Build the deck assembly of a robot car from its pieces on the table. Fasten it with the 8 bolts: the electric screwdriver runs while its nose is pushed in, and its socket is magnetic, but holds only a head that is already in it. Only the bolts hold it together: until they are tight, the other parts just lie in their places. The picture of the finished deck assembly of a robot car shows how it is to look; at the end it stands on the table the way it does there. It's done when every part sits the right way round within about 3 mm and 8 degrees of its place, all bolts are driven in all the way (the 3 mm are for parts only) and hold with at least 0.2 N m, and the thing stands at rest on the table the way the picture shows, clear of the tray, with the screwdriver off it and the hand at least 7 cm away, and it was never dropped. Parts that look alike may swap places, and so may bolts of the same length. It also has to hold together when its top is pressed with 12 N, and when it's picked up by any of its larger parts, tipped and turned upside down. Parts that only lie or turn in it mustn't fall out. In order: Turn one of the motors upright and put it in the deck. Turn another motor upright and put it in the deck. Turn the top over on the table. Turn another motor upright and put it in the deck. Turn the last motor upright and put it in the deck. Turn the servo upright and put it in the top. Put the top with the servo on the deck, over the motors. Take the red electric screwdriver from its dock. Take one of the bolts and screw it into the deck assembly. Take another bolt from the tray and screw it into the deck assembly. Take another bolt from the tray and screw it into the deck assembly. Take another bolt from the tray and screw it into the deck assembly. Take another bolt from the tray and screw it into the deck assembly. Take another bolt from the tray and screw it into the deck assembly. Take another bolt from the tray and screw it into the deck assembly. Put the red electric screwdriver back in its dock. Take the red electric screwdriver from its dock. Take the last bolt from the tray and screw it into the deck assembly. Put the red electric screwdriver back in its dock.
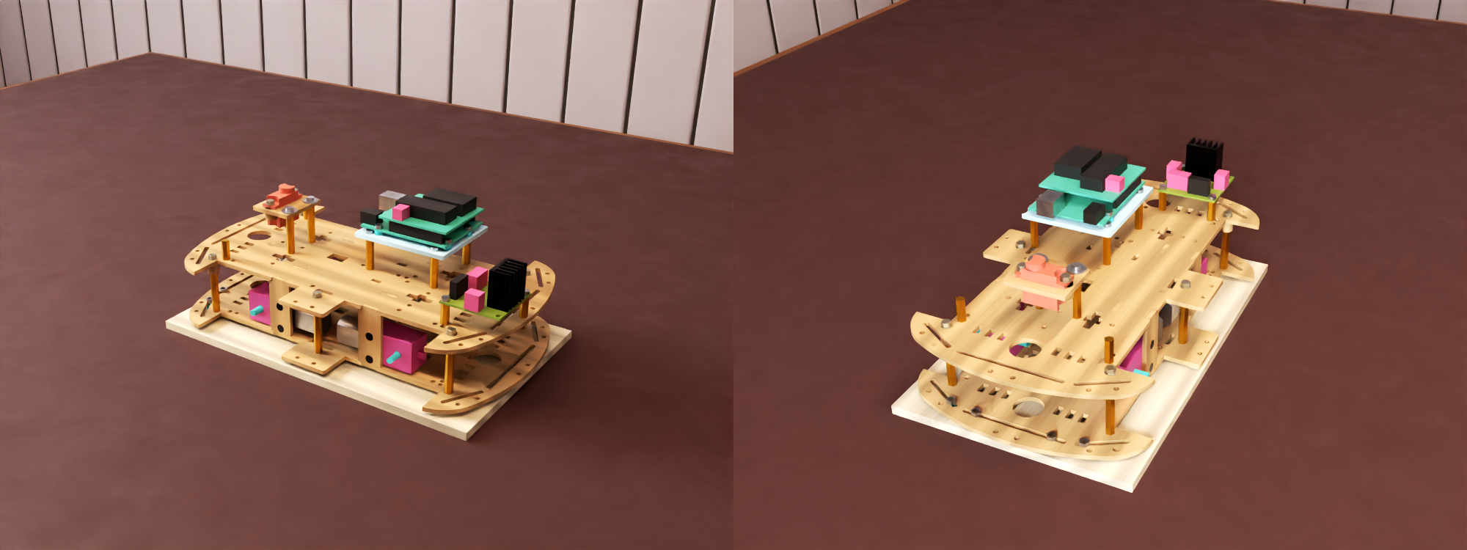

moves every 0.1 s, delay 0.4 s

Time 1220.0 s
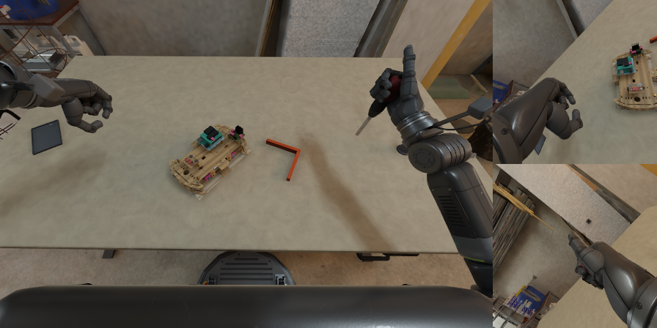C558 R575567358418490557558489581000t566595579i521533571m505528562r489527562l470556580e618604241 L417582331501600500483500401004t518467607i518439608m506456574r490460566l479461559e364550248 E500555

R552500510499509500500
R552499510500509500500
R551500511500509500500
R552500511500509500500
R552499511499509499500
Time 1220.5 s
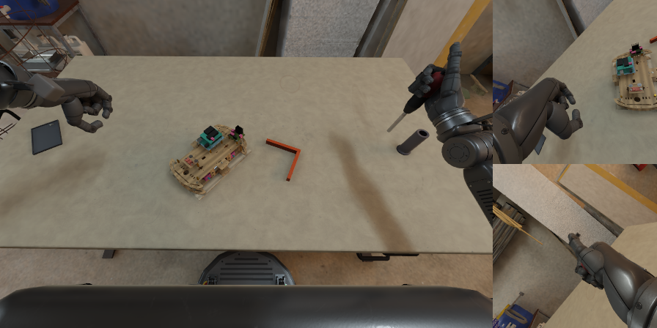C558 R601567364427490568569489572000t566595579i521533571m505528562r489527562l470556580e627592238 L417582331500600500483500401004t518467607i518439608m506456574r490460566l479461559e364550248 E500555

R550499511499508499500
R541498509500507500500
R529498506500505500500
R514499503
R505498501
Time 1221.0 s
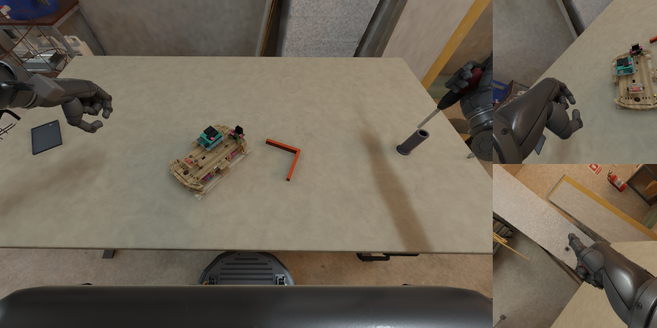C558 R628567369438490578578489561000t566595579i521533571m505528562r489527562l470556580e632580240 L417582331500600500483500401004t518467607i518439608m506456574r490460566l479461559e364550248 E500555

hold
hold
hold
hold
hold
hold
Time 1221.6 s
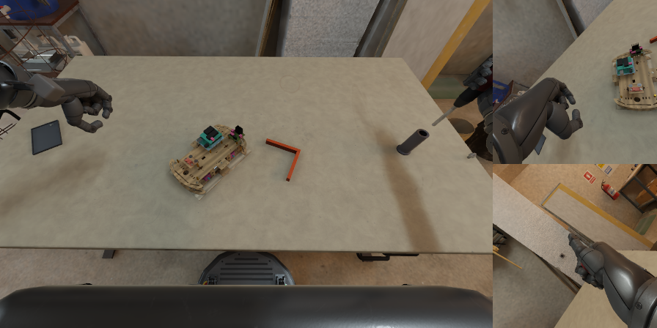C558 R639567372442490581582489557000t566595579i521533571m505528562r489527562l470556580e635573243 L417582331500600500483500401004t518467607i518439608m506456574r490460566l479461559e364550248 E500555

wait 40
R498504500
R497514500499501499500
R497519500
R498517500499500500500
R498513500
R499512500
R499512500
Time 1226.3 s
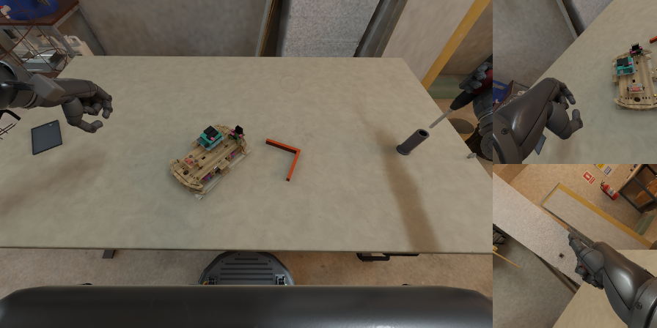C558 R638571372443490582582489556000t566595579i521533571m505528562r489527562l470556580e634576243 L417582331500600500483500401004t518467607i518439608m506456574r490460566l479461559e364550248 E500555

R499512500
R499509500
hold
hold
hold
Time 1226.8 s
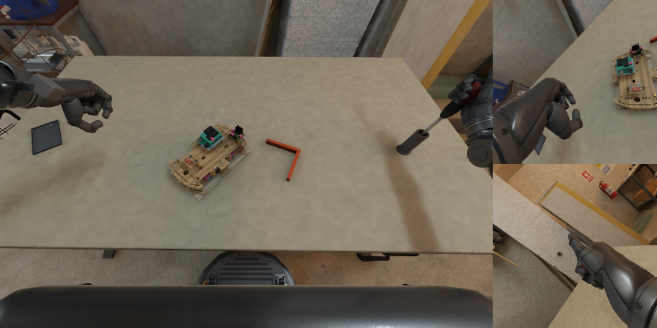C558 R638579372443490581582489556000t566595579i521533571m505528562r489527562l470556580e633579244 L417582331500600500483500401004t518467607i518439608m506456574r490460566l479461559e364550248 E500555

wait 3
R499504500
R500512501
R500519501
R499521501
R499522500
